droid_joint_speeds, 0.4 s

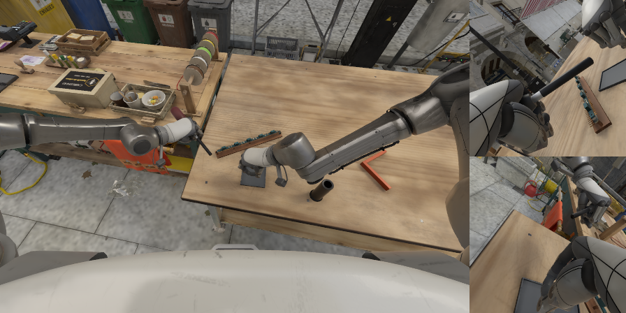R joints 72 51 -119 125 1 -32 76, 435 -58 60, 1 -1 -100, 41 91 0, 0, tips 19 45 123, 20 57 124, 7 49 68, -11 47 60. L joints 56 64 -91 98 -101 -11 162, 580 141 92, 40 -30 -87, -42 78 -46, 0, tips 23 -67 114, 22 -45 68, 6 -43 69, -11 -40 63. Torso joints 757. Base. Head 0 58. Camera 125 0 681, 53 0 -85, 0 -100 0

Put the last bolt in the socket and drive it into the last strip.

[0.56, -0.12, -0.48, -0.34, 0.09, 1.21, -0.70, 1.00, 0.000, 0.000, 0.000, 0.000, 0.000, 0.000, 0.000, 0.000, 0.000, 0.000, 0.000, 0.000, -0.25, -0.26, 0.24, -0.08, 0.83, 0.10, -1.02, 1.00, 0.000, 0.000, 0.000, -0.003, -0.002, 0.000, 0.000, 0.000, 0.000, 0.000, 0.000, 0.000, 0.000, 0.000, 0.000, 0.000, 0.00, 0.00]
